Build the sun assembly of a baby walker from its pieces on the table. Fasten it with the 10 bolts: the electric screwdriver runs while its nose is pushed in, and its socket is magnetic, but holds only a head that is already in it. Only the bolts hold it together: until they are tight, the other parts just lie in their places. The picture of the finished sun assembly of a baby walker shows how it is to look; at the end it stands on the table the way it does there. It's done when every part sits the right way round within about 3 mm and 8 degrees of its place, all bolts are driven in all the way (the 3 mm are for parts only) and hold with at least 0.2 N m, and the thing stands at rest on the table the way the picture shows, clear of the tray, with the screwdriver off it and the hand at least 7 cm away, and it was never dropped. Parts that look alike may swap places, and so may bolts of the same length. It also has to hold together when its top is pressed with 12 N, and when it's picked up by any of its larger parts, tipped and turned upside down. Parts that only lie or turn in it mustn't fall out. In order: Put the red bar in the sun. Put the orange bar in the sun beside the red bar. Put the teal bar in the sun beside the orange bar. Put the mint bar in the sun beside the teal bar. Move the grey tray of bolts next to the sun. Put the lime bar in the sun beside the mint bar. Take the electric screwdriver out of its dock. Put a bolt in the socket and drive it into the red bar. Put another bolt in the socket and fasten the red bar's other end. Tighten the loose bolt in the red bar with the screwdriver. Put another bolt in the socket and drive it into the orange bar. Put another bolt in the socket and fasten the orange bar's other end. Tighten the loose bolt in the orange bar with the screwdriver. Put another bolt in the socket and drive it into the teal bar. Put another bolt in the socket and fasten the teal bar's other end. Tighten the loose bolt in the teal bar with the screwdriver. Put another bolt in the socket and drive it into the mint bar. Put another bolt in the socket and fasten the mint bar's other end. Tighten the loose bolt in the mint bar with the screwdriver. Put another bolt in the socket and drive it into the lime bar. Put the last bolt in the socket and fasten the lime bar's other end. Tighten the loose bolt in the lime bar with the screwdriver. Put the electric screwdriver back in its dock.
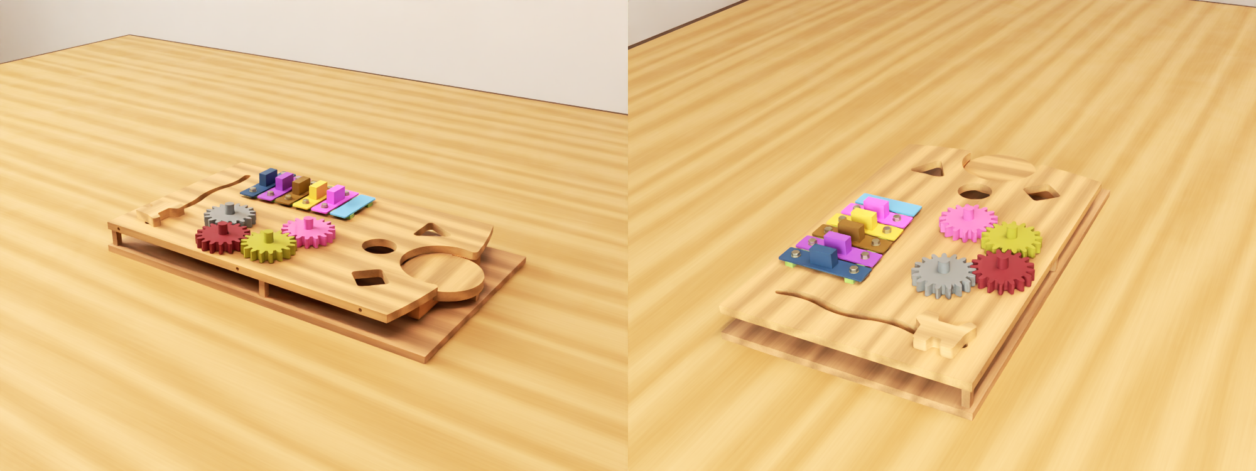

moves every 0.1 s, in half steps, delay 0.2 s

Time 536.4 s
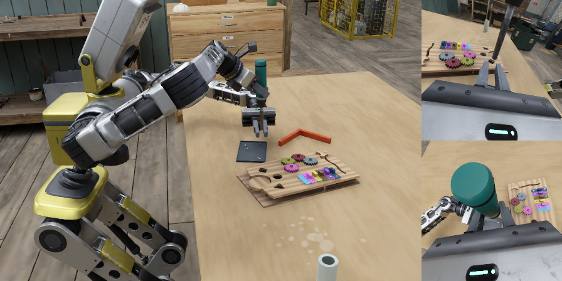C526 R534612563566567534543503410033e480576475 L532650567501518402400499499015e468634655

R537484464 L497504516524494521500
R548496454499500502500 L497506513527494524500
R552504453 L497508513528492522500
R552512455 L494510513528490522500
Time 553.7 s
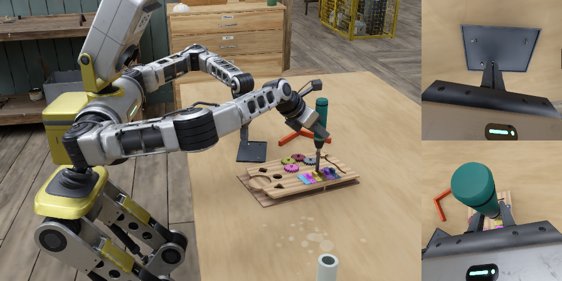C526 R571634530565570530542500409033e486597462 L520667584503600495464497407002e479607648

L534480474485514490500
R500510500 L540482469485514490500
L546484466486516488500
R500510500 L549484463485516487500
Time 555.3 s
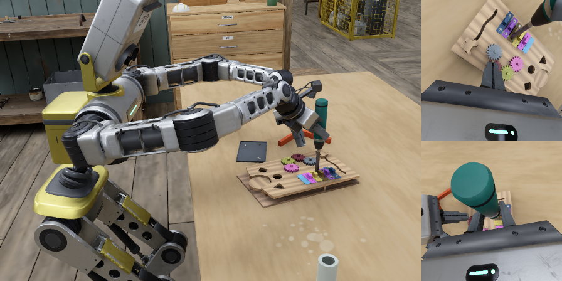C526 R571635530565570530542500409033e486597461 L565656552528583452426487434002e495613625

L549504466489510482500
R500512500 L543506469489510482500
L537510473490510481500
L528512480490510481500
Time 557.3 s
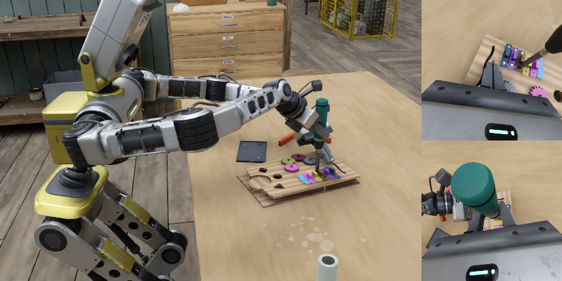C526 R571634530565570530542500409033e486596462 L582664541539564434414500449002e498627614

hold
hold
hold
hold
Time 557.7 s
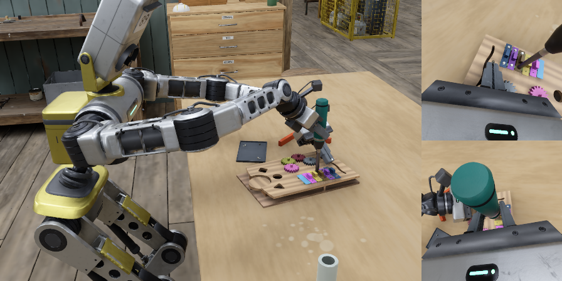C526 R571634530565570530542500409033e486596462 L582664541539564434414500449002e498627614

hold
hold
hold
hold
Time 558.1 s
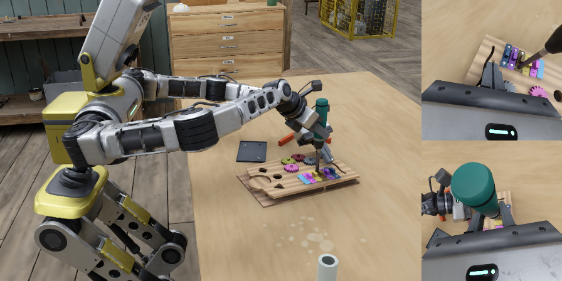C526 R571634530565570530542500409033e486596462 L582664541539564434414500449002e497627614

hold
hold
hold
hold
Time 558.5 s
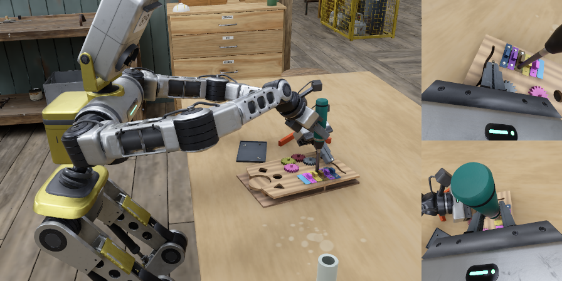C526 R571634530565570530542500409033e486596461 L582664541539564434414500449002e497627614

hold
hold
hold
hold
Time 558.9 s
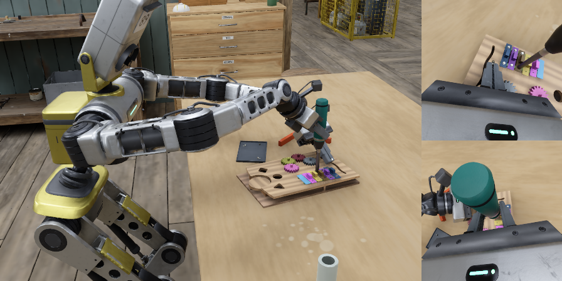C526 R571634530565570530542500409033e486596461 L582664541539564434414500449002e497627614

hold
hold
hold
hold
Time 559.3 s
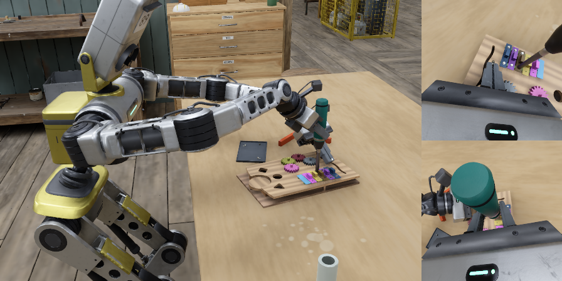C526 R571634530565570530542500409033e486596461 L582664541539564434414500449002e497627614

hold
hold
hold
hold
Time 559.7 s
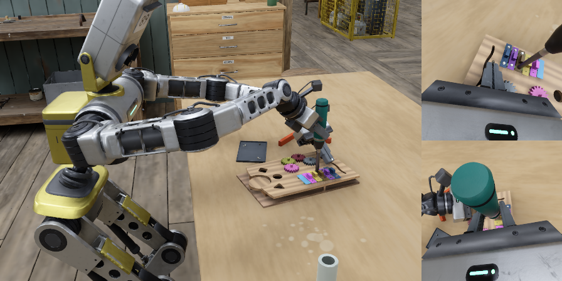C526 R571634530565570530542500409033e486596461 L582664541539564434414500449002e497627614

hold
hold
hold
hold
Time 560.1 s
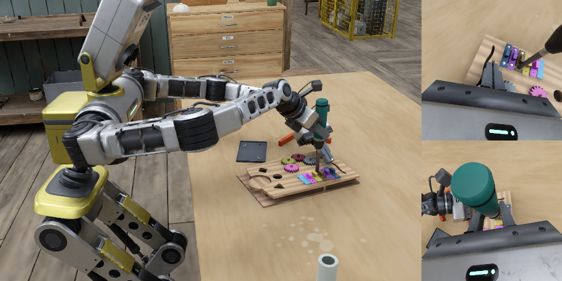C526 R571634530565570530542500409033e486596461 L582664541539564434414500449002e497627614

hold
hold
hold
hold
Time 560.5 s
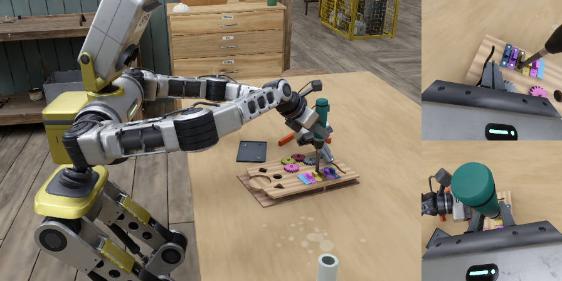C526 R571634530565570530542500409033e486596461 L582664541539564434414500449002e497627614

hold
hold
hold
hold
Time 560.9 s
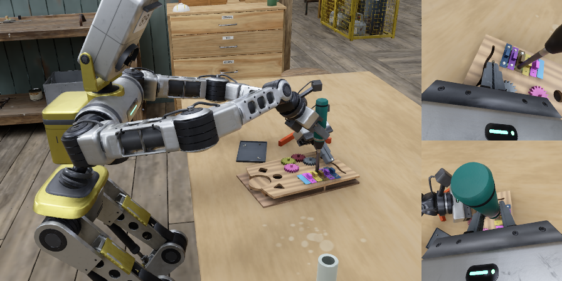C526 R571634530565570530542500409033e486596461 L582664541539564434414500449002e497627614

hold
hold
hold
hold
